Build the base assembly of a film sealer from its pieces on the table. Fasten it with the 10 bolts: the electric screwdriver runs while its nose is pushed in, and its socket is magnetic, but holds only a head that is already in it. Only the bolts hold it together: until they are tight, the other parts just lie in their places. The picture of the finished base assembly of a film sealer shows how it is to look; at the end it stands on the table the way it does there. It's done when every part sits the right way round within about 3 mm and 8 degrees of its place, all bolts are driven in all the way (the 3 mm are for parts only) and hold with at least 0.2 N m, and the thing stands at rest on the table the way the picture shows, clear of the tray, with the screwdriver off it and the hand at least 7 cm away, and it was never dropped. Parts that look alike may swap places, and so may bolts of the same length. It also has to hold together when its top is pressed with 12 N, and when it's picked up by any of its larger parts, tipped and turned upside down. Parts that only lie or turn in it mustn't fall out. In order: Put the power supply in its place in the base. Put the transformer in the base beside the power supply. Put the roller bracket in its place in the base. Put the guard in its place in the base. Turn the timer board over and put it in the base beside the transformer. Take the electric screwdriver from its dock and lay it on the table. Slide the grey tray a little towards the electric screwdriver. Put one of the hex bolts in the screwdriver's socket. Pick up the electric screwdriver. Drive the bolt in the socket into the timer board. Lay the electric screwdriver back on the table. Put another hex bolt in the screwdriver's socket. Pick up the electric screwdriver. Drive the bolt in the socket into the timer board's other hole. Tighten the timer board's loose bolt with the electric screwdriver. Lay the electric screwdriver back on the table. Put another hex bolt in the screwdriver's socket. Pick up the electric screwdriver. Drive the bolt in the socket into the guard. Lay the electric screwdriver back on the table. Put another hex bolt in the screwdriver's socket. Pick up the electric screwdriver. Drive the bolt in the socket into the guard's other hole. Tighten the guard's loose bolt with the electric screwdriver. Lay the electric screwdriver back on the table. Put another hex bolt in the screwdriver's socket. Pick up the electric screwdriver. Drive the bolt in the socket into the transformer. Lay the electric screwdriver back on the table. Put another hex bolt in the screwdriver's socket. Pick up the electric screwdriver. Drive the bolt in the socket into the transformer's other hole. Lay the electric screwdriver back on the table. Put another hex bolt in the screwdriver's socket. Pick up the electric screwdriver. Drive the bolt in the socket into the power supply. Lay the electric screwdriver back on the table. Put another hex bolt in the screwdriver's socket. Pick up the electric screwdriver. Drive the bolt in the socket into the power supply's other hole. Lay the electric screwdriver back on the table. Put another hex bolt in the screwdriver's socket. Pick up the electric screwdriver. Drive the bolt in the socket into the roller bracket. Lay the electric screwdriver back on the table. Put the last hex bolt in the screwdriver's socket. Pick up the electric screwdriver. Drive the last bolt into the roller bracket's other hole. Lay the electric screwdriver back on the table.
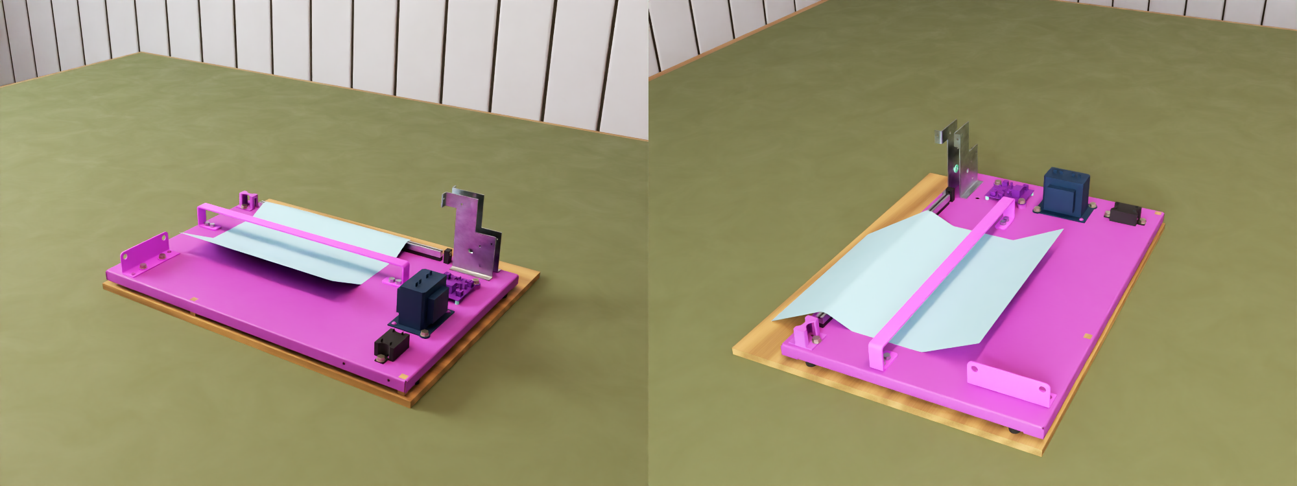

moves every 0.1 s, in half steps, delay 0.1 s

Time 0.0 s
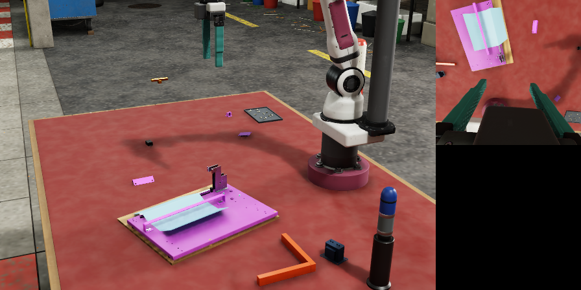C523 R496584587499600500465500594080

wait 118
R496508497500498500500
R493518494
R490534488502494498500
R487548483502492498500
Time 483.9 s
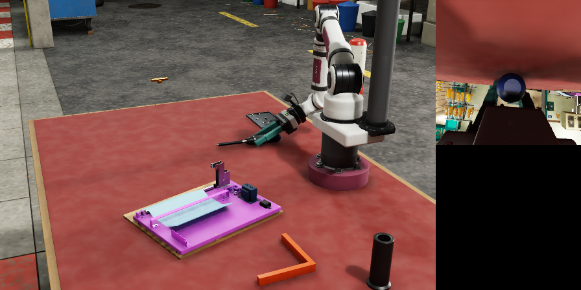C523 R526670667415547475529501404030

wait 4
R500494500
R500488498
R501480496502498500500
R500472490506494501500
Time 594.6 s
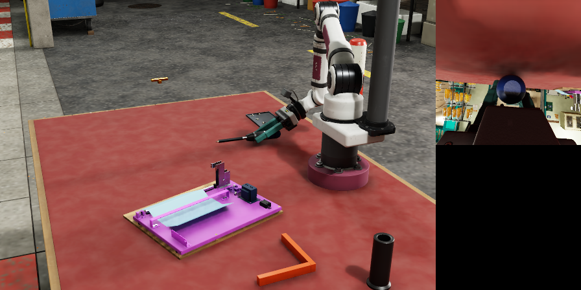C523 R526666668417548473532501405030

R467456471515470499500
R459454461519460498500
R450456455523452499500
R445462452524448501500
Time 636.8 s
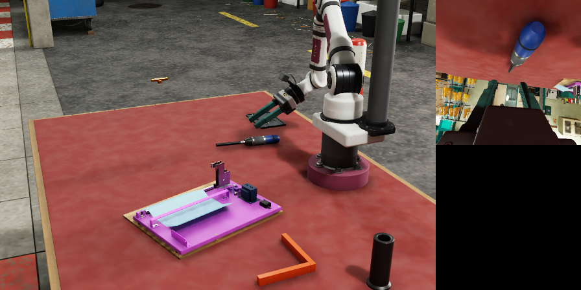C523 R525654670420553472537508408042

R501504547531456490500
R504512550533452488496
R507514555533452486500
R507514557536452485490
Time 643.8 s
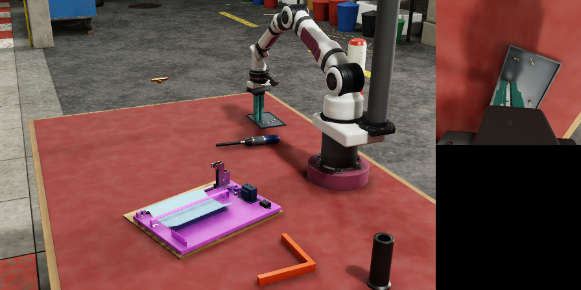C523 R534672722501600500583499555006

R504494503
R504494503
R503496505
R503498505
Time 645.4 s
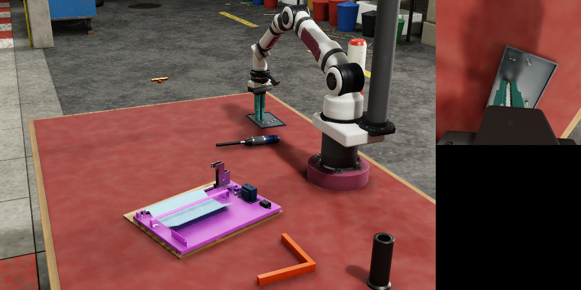C523 R535672723501600500583499555006

hold
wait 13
R500498500
R500494500
R497490504
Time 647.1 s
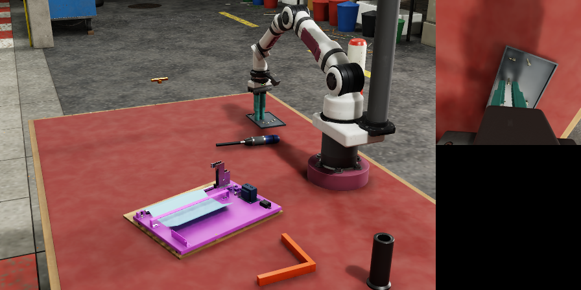C523 R535672723501600500583499555011

R494486507
R492484509
R491486512
R493492513
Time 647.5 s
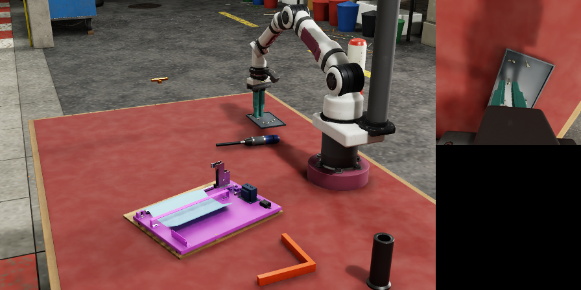C523 R533669725501600500583499555011

R496498511
R496500509500500500503
R499504506
R500506502
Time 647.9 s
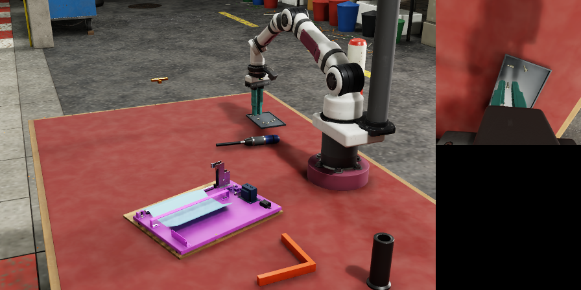C523 R532668727501600500583499555014

R500504500502500500495
hold
R500500500500500500500
hold
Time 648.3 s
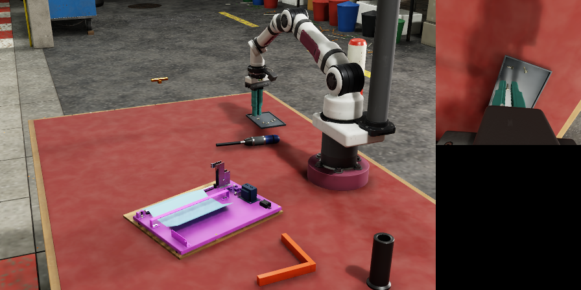C523 R532669727501600501583499555009

hold
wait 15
R498504500
R498508498
R500510498
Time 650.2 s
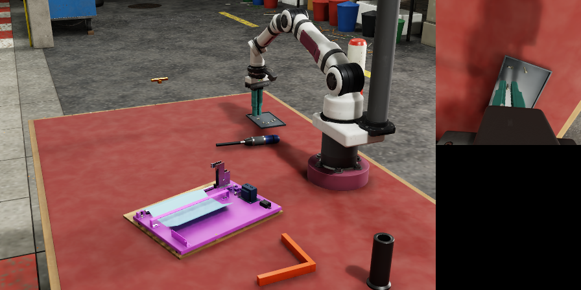C523 R532670727501600500583499555009

R500512498
R500512500
R500508500
R500504498
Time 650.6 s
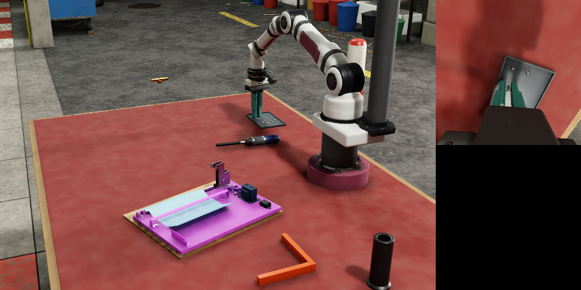C523 R532672727501600500583499555009

R500502498
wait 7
R500500500500500500497
hold
hold
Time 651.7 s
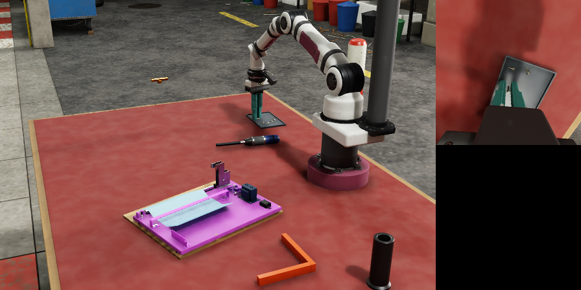C523 R532672726501600500583499555009

hold
R500500500500500500497
hold
hold
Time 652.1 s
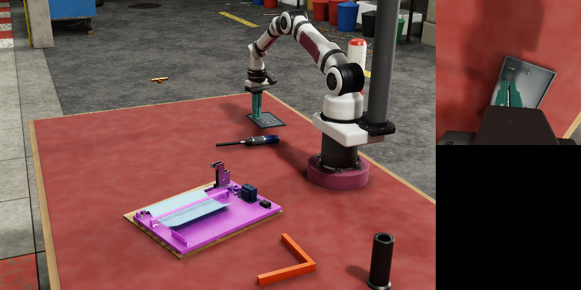C523 R532672726501600500583499555002

R500500500500500500507
hold
hold
hold
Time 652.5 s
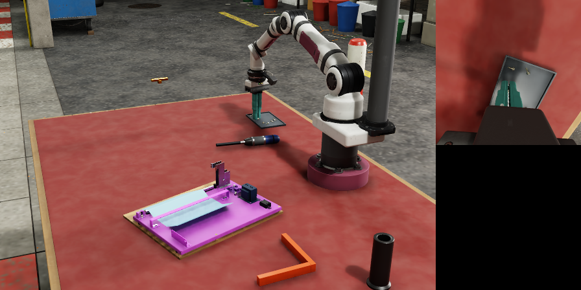C523 R532672726501600500583499555002

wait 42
R500500500500500500492
R498496500
R496490497500498500500
R490482490500494502500
R479476481502488502500
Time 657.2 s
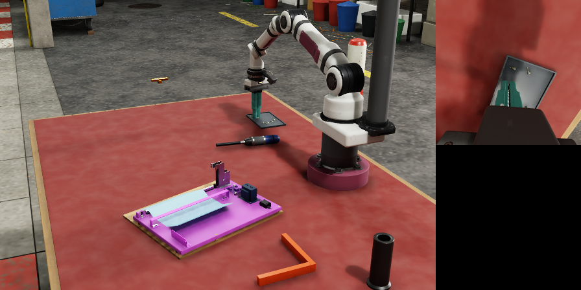C523 R531670725500600501582500557002

R470474467504482503500
R460474455503474505500
R453478441503466505500
R447482430503462507500
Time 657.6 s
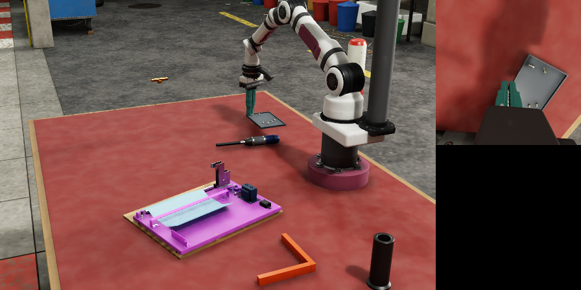C523 R523665716497600504571499571002

R442484423503460507500
R441486418505458507500
R444488417505458507500
R446490415503458507500
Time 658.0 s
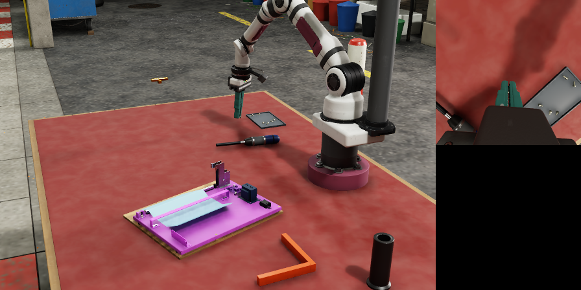C523 R510662698490599507543498590002

R446492413503456507500
R447494411504456509500
R451496410504456509500
R457498411504456509500
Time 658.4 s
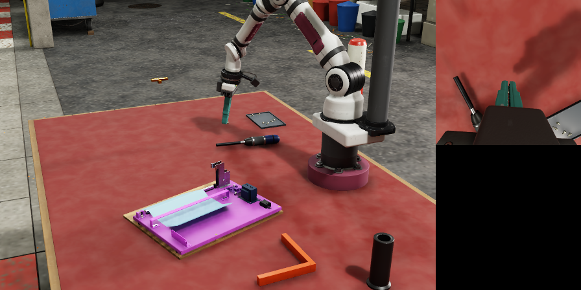C523 R501661681484598507517496598002

R461500414505456507500
R464504419503458507500
R468510428503464507500
R474518439503470507500
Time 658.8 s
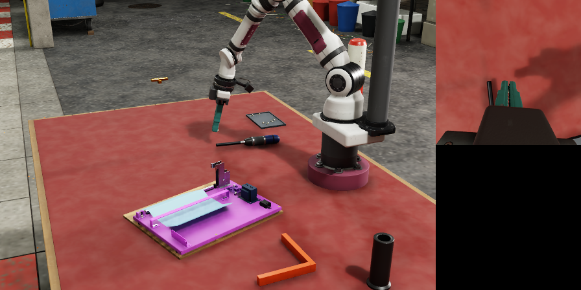C523 R493662665478597505488492599002

R483524456501478504500
R490528471500486502500
R495526487
R499522496
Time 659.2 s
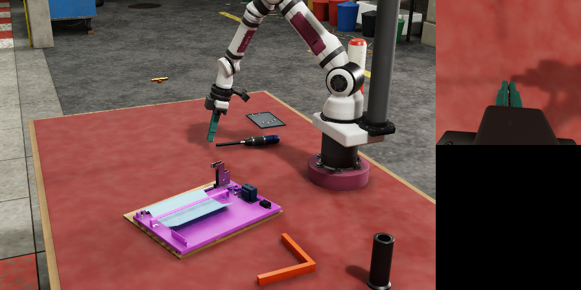C523 R491667658475597504477491597002

R502516500500498500500
R502508500
R500504500
hold
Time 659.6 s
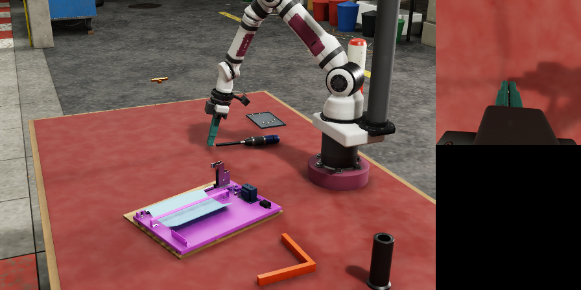C523 R491669658475597503476491597002

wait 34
R502500498
R505500497
R505500495
R505500497
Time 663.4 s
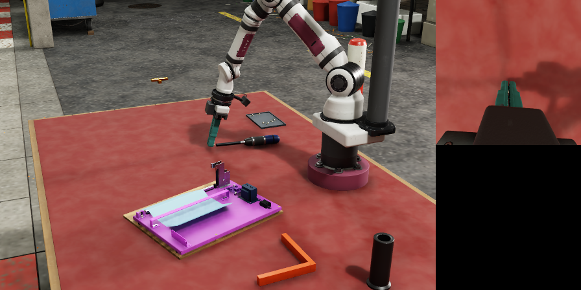C523 R492669657475597503476491597002

hold
hold
R500500500
hold
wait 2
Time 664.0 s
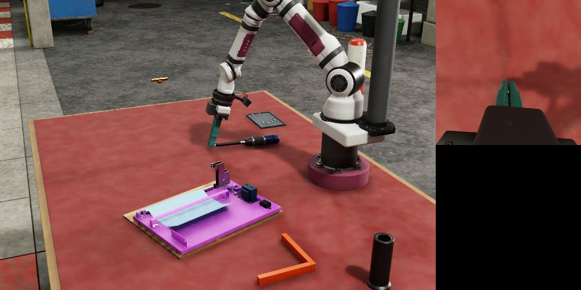C523 R492669657475597503476491597002

hold
R502502500
R506502501
R506500501
hold
R504500501
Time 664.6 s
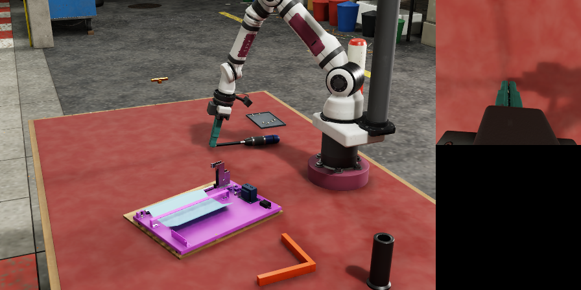C523 R493670657475597503476491597002

R504500501498500500500
R504500501486500497500
R504500501477500493500
R504500501471500494500
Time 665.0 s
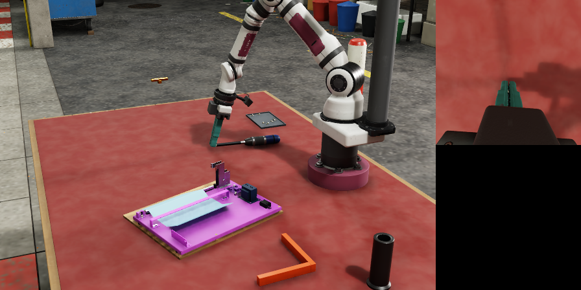C523 R493669657477597497476497597002

R504500503469500494500
R504500503469500494500
R502498500469500494500
R502500500471500492500
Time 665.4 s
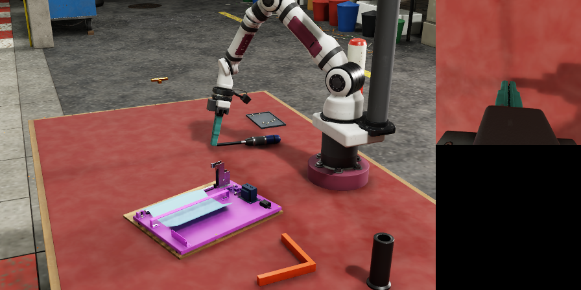C523 R494669658481595475477520595002

R502500500471500492500
R502502500471500494500
R502500500469502494500
R502500498469502494500
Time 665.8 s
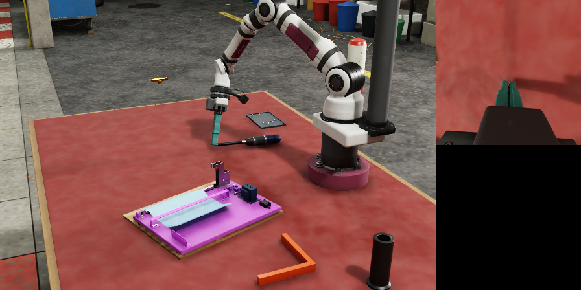C523 R494669658487587452479545587002

R502502498469500494500
R502502500471500494500
R504500503471500494500
R504500501469500494500
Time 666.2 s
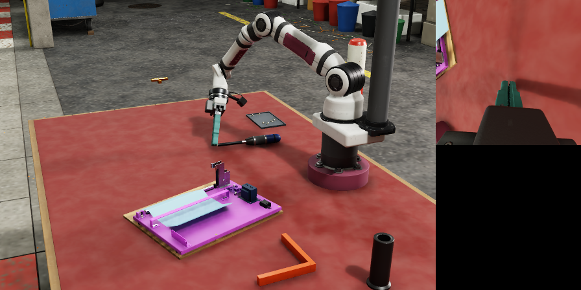C523 R495669658491576436481562576002

R502502498469500492500
R502502498469500492500
R502502498473500494500
R502500500482502496500
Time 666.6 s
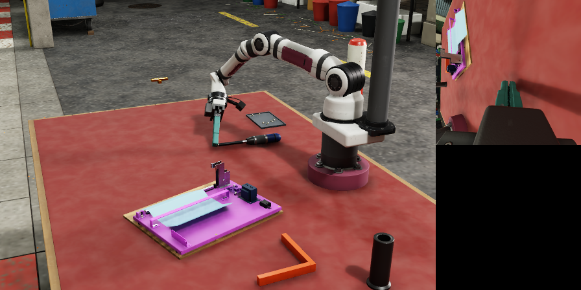C523 R495669658495560420485578560002

R502500502494500499500
R504500501512500502500
R504502501525500505500
R502500500531500506500
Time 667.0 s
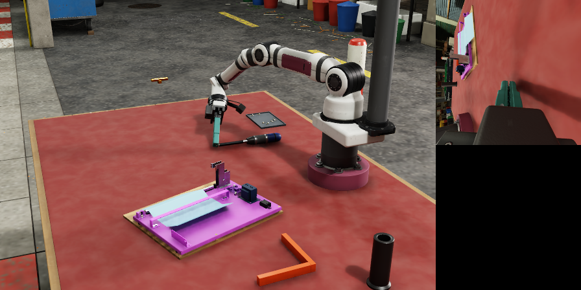C523 R496670658493563423484576563002

R502500502531498506500
R504498503527498506500
R504498501522500504500
R500498500514500503500
